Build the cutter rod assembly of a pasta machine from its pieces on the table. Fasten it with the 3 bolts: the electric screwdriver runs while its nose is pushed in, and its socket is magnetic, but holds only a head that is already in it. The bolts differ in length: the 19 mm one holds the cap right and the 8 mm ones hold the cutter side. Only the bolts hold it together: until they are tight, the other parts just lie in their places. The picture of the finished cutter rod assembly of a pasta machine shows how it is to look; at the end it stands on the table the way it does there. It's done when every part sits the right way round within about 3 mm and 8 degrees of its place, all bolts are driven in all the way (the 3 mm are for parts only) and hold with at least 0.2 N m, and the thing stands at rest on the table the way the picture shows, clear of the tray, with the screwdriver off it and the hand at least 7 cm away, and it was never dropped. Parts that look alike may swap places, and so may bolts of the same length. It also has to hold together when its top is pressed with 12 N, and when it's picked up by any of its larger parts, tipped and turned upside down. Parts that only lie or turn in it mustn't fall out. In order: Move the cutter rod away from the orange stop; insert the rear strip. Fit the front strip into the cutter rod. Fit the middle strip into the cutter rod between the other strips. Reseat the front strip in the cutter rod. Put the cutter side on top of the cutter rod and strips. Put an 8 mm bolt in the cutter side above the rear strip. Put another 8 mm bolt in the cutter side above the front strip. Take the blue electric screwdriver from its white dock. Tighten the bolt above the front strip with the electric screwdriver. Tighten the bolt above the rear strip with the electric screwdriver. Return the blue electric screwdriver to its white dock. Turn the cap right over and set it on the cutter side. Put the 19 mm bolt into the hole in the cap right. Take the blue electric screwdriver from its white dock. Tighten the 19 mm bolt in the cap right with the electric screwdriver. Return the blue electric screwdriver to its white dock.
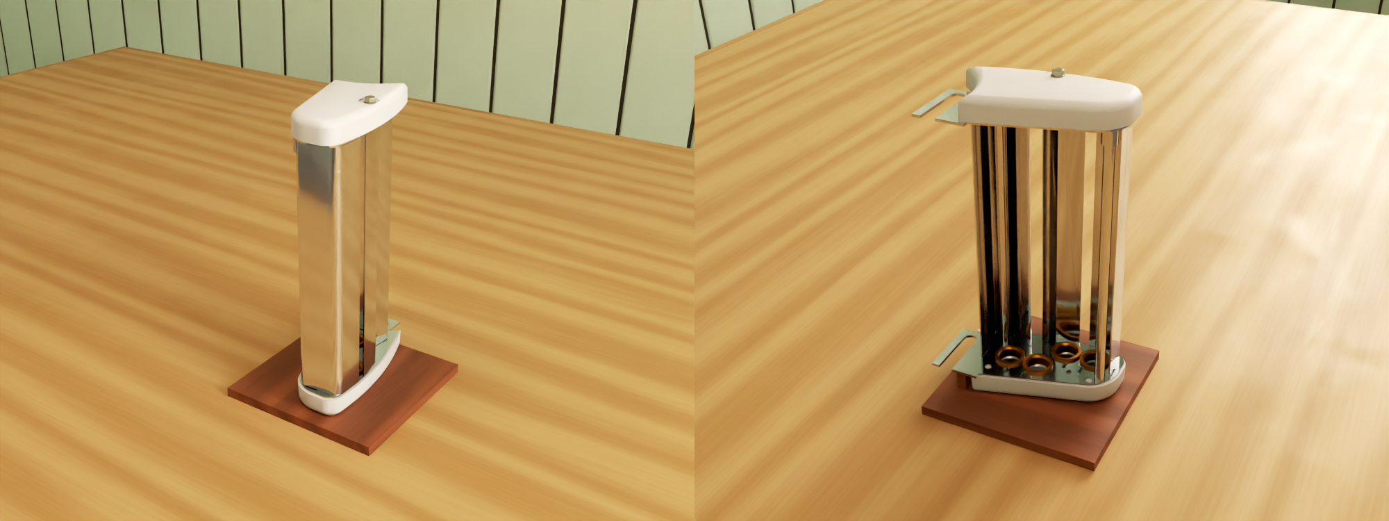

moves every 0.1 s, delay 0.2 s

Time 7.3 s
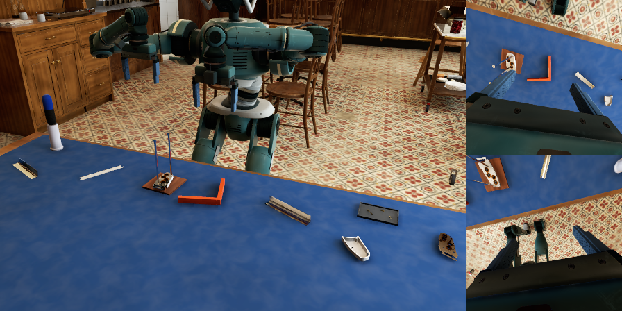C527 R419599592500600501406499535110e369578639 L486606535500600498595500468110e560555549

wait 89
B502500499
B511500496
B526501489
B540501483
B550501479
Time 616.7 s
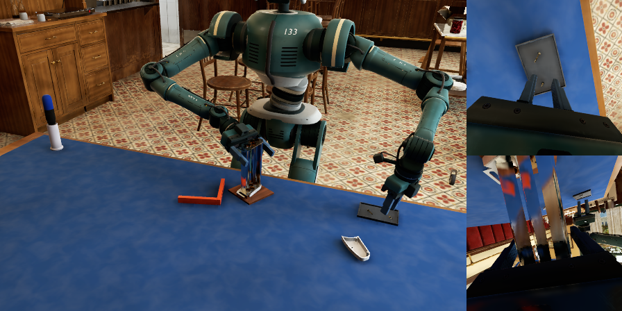C527 R520636514561533428576500565100e428596594 L614666489489598516577499564031e655587543

L500511500
L500511500
L501508500500501500500
hold
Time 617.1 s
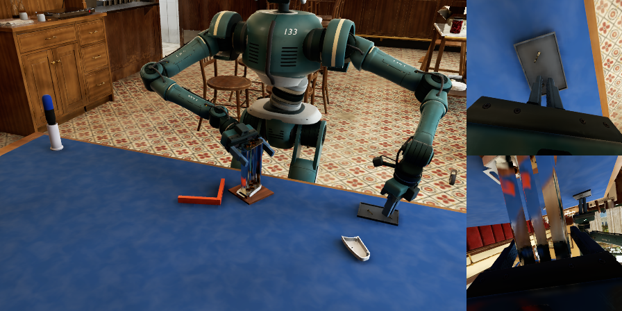C527 R520636514561533428576500565100e428596594 L614669489489598516577499563011e654589542

L500500500500500500500
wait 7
L500501499
L500502499
hold
hold
L500502500500500500490
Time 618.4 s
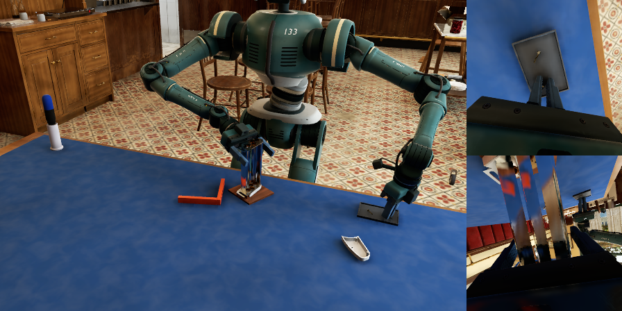C527 R520636514561532428576500565100e428596594 L614670489489598516578499563010e653590542

hold
hold
hold
L501501500
hold
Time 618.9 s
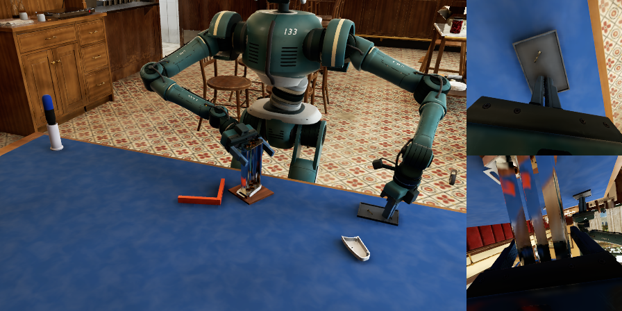C527 R520636514561532428576500565100e428596594 L614670489489598515578499563006e653590542

hold
L500502501
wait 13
L500500500
L500487500
L500469500501500501500
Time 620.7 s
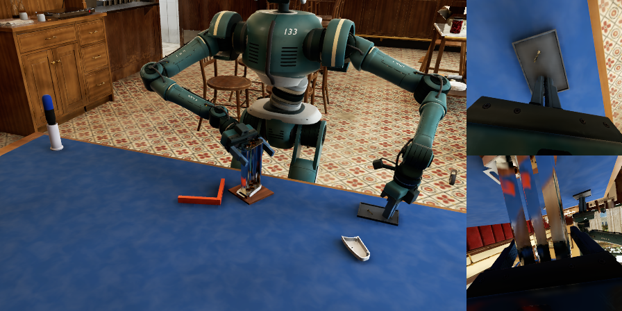C527 R520636514561532428576500565100e428596594 L614670489489598516578499563006e653590542

L500454500503498504500
L498449501505497507500
L494447503508496509500
L489447503509496510500
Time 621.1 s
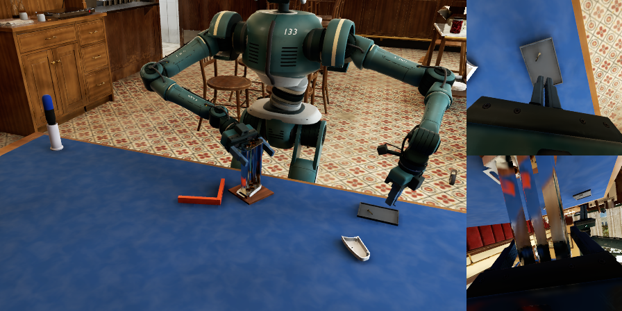C527 R520636514561532428576500565100e428596594 L614653489483597519576501565006e657581543

L478453505510496512500
L466460507512496512500
L455472509513497513500
L448480509513498513500
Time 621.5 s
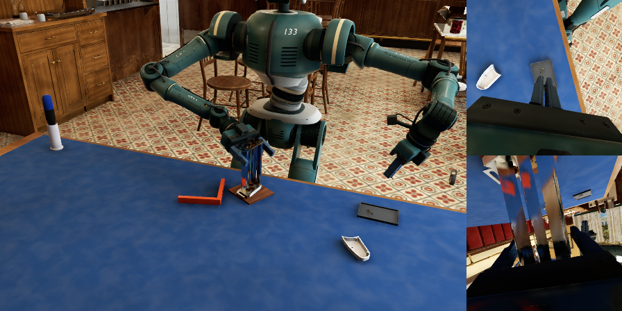C527 R520636514561532428576500565100e428596594 L605632491467589531572503570006e656580542

L446486510514498513500e480521484
L445488510514499514500
L445488510514500514500
L446487510515501513500
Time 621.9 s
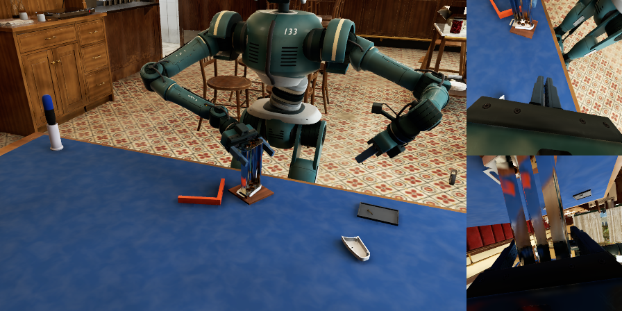C527 R520636514561533428576500565100e428596594 L582625495449573546569503572006e647589535

L447486510515503512500
L448487510514504512500
L447487510514504511500
L448487510514505510500
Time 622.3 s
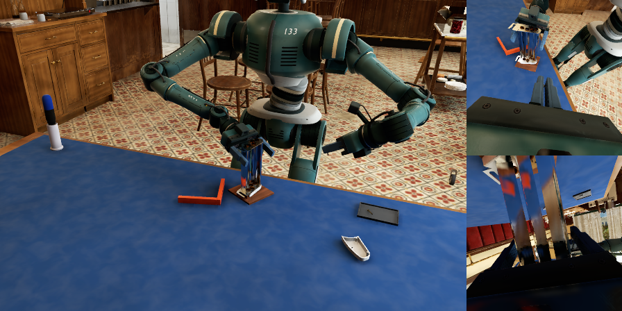C527 R520636514561533428576500565100e428596594 L559618500440551562572500569006e633599527

L448487510513506510500
L449488510512506509500
L450488510510506508500
L450489511510507507500
